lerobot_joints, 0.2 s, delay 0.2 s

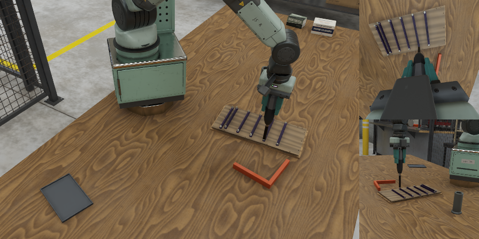R joints -18 49 37 99 -31 43 -71, 348 333 170, -8 6 -99, 66 75 0, 30. Camera 1068 -147 809, -74 19 -65, 24 97 1
{"j1.pos": -18.3, "j2.pos": 48.8, "j3.pos": 36.5, "j4.pos": 99.1, "j5.pos": -30.7, "j6.pos": 43.4, "j7.pos": -70.8, "grip.pos": 32}

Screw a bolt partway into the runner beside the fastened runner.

{"j1.pos": -24.6, "j2.pos": 47.0, "j3.pos": 32.6, "j4.pos": 100.0, "j5.pos": -33.9, "j6.pos": 43.0, "j7.pos": -64.4, "grip.pos": 0}
